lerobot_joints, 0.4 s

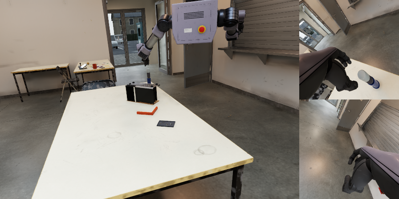R joints 64 7 62 6 -90 -2, 729 -331 495, 0 1 -100, 100 -1 0, 20, tips 15 22 108, 23 71 109, 5 43 74, -11 40 66, -27 37 59. L joints 25 42 73 46 -66 -12, 566 579 267, 0 0 -100, -100 0 0, 56, tips 15 -11 125, 24 -82 125, 5 -82 125, -11 -40 66, -27 -37 60. Torso joints 589. Base. Camera -1428 -140 591, 89 32 -33, 31 -95 -7
{"right_j1.pos": 64.4, "right_j2.pos": 6.7, "right_j3.pos": 62.2, "right_j4.pos": 6.0, "right_j5.pos": -89.7, "right_j6.pos": -2.4, "right_grip.pos": 21, "right_thumb_x.pos": 15.2, "right_thumb_y.pos": 22.3, "right_thumb_z.pos": 107.8, "right_index_x.pos": 23.1, "right_index_y.pos": 70.8, "right_index_z.pos": 109.5, "right_middle_x.pos": 5.0, "right_middle_y.pos": 43.4, "right_middle_z.pos": 73.8, "right_ring_x.pos": -11.3, "right_ring_y.pos": 40.3, "right_ring_z.pos": 65.7, "right_little_x.pos": -27.0, "right_little_y.pos": 37.4, "right_little_z.pos": 59.5, "left_j1.pos": 24.8, "left_j2.pos": 41.8, "left_j3.pos": 72.9, "left_j4.pos": 45.6, "left_j5.pos": -65.5, "left_j6.pos": -12.4, "left_grip.pos": 58, "left_thumb_x.pos": 15.0, "left_thumb_y.pos": -11.2, "left_thumb_z.pos": 124.6, "left_index_x.pos": 23.7, "left_index_y.pos": -82.3, "left_index_z.pos": 125.4, "left_middle_x.pos": 5.0, "left_middle_y.pos": -81.9, "left_middle_z.pos": 125.0, "left_ring_x.pos": -11.3, "left_ring_y.pos": -39.7, "left_ring_z.pos": 65.8, "left_little_x.pos": -27.0, "left_little_y.pos": -37.4, "left_little_z.pos": 59.7, "t1.pos": 589.3, "forward.pos": 0.0, "left.pos": 0.0, "turn_left.pos": 0.0}

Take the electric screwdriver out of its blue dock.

{"right_j1.pos": 64.4, "right_j2.pos": 6.7, "right_j3.pos": 62.2, "right_j4.pos": 6.0, "right_j5.pos": -89.7, "right_j6.pos": -2.3, "right_grip.pos": 21, "right_thumb_x.pos": 15.1, "right_thumb_y.pos": 22.2, "right_thumb_z.pos": 107.8, "right_index_x.pos": 23.1, "right_index_y.pos": 70.8, "right_index_z.pos": 109.4, "right_middle_x.pos": 5.0, "right_middle_y.pos": 43.4, "right_middle_z.pos": 73.9, "right_ring_x.pos": -11.5, "right_ring_y.pos": 40.3, "right_ring_z.pos": 65.8, "right_little_x.pos": -27.2, "right_little_y.pos": 37.3, "right_little_z.pos": 59.6, "left_j1.pos": 24.5, "left_j2.pos": 41.5, "left_j3.pos": 72.2, "left_j4.pos": 45.7, "left_j5.pos": -64.6, "left_j6.pos": -13.0, "left_grip.pos": 58, "left_thumb_x.pos": 15.4, "left_thumb_y.pos": -11.3, "left_thumb_z.pos": 124.5, "left_index_x.pos": 23.5, "left_index_y.pos": -82.5, "left_index_z.pos": 125.4, "left_middle_x.pos": 5.0, "left_middle_y.pos": -81.9, "left_middle_z.pos": 125.1, "left_ring_x.pos": -11.3, "left_ring_y.pos": -39.7, "left_ring_z.pos": 65.9, "left_little_x.pos": -27.0, "left_little_y.pos": -37.4, "left_little_z.pos": 59.8, "t1.pos": 589.3, "forward.pos": 0.0, "left.pos": 0.0, "turn_left.pos": 0.0}
